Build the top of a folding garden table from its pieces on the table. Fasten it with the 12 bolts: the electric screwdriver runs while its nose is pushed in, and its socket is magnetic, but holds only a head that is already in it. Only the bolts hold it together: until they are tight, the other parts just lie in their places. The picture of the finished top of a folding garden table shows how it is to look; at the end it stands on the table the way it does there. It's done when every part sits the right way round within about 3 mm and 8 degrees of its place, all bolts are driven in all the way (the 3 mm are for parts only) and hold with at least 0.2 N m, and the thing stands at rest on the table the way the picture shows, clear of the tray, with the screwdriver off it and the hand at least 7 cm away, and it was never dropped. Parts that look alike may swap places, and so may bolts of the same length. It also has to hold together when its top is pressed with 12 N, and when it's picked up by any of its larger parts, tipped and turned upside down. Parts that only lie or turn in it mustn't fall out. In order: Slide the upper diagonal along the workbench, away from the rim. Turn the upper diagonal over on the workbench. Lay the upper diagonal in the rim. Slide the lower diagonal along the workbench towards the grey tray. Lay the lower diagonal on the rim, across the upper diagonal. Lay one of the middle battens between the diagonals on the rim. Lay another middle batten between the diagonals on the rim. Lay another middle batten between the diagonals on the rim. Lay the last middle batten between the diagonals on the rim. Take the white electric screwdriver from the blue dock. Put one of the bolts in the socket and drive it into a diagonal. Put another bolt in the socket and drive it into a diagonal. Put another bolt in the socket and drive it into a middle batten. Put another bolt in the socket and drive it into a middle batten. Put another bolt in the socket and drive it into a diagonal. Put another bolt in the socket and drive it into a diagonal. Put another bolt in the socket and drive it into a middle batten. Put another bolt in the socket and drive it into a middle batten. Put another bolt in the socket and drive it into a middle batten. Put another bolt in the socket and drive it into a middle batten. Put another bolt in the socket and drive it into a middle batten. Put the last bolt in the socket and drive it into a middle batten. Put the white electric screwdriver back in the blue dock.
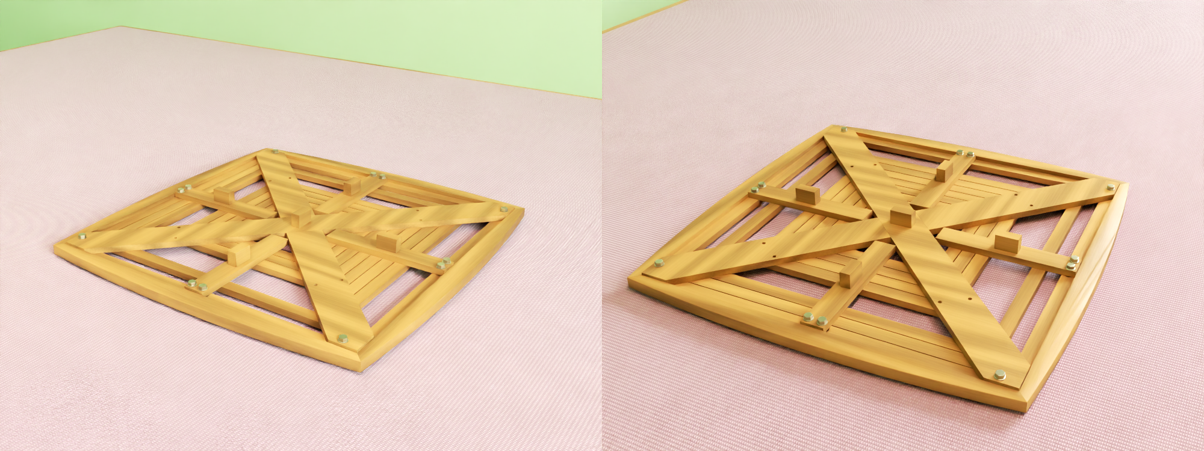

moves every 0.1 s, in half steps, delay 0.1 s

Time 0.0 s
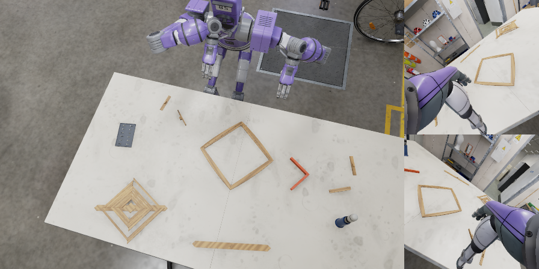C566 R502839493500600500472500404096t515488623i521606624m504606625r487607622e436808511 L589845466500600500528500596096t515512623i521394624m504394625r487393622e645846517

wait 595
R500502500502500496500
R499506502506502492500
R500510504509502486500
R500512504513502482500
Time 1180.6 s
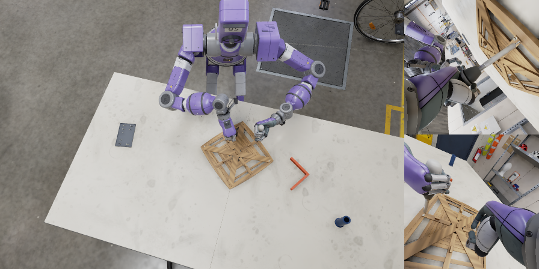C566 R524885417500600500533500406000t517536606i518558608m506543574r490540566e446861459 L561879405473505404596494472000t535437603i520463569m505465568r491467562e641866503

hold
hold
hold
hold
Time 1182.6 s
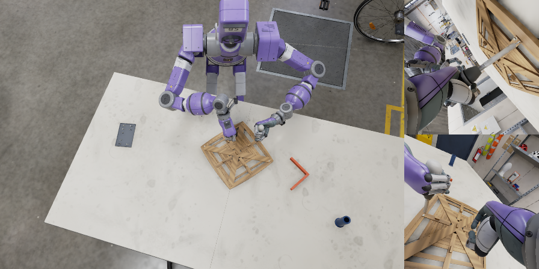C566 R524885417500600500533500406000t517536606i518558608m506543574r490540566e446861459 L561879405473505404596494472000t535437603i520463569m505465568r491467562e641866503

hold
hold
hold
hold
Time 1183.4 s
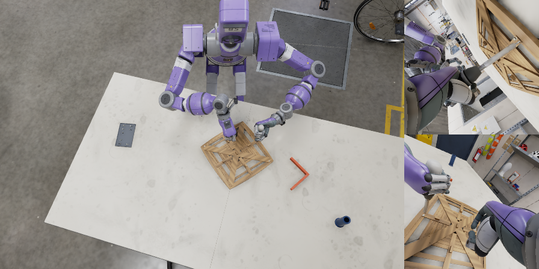C566 R524885417500600500533500406000t517536606i518558608m506543574r490540566e446861459 L561879405473505404596494472000t535437603i520463569m505465568r491467562e641866503

hold
hold
hold
hold
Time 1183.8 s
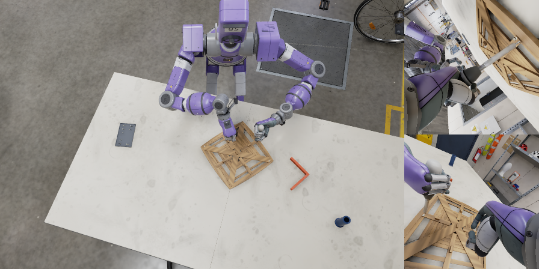C566 R524885417500600500533500406000t517536606i518558608m506543574r490540566e446861459 L561879405473505404596494472000t535437603i520463569m505465568r491467562e641866503

hold
hold
hold
hold
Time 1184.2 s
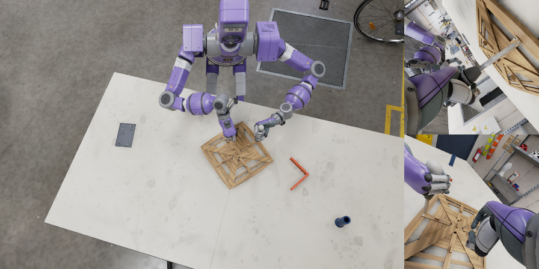C566 R524885417500600500533500406000t517536606i518558608m506543574r490540566e446861459 L561879405473506404596494472000t535437603i520463569m505465568r491467562e641866503

hold
hold
hold
hold
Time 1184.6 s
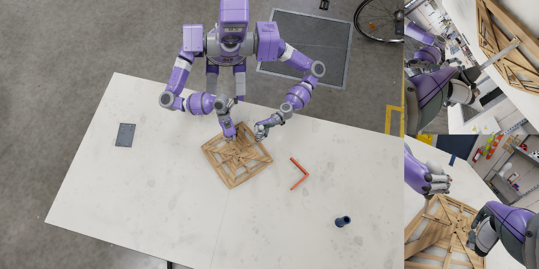C566 R524885417500600500533500406000t517536606i518558608m506543574r490540566e446861459 L561879405473505404596494472000t535437603i520463569m505465568r491467562e641866503

hold
L500498500
hold
L500496500
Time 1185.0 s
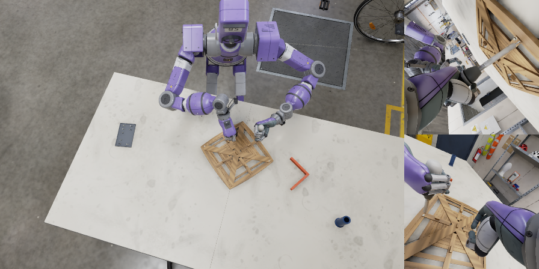C566 R524885417500600500533500406000t517536606i518558608m506543574r490540566e446861459 L561879405473505404596494472000t535437603i520463569m505465568r491467562e641866503

L500498500
L501500498
L501506498
L500508500
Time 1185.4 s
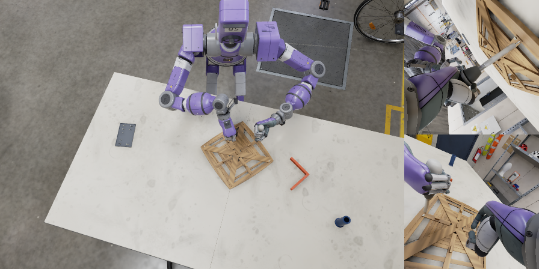C566 R524885417500600500533500406000t517536606i518558608m506543574r490540566e446861459 L561879405473505404596494472000t535437603i520463569m505465568r491467562e641866503

L500500500
hold
hold
hold
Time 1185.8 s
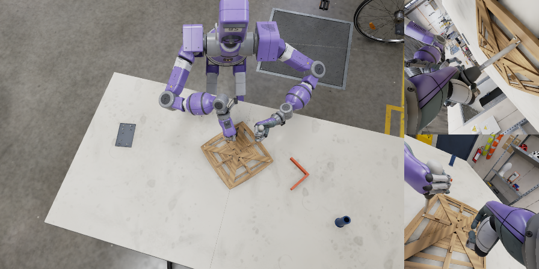C566 R524885417500600500533500406000t517536606i518558608m506543574r490540566e446861459 L561879405473506404596494472000t535437603i520463569m505465568r491467562e641866503

hold
hold
hold
hold
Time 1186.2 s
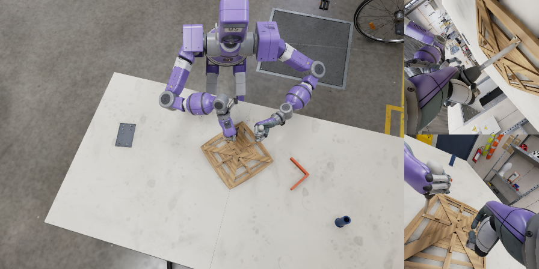C566 R524885417500600500533500406000t517536606i518558608m506543574r490540566e446861459 L561879405473505404596494472000t535437603i520463569m505465568r491467562e641866503

hold
hold
Lr500491492
Li502491487
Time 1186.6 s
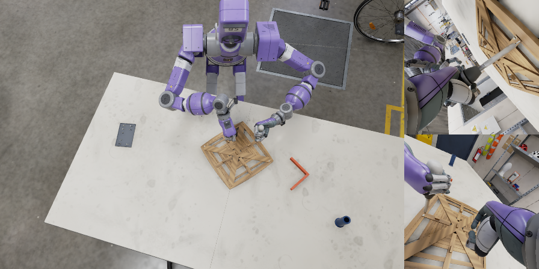C566 R524885417500600500533500406000t517536606i518558608m506543574r490540566e446861459 L561879405473506404596494472000t535437603i520463569m505465568r491467562e641866503

hold
hold
hold
hold
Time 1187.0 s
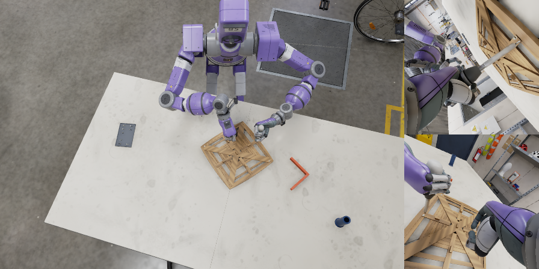C566 R524885417500600500533500406000t517536606i518558608m506543574r490540566e446861459 L561879405473505404596494472000t536437603i520463569m505465568r491467562e641866503

hold
Li501491487
hold
hold
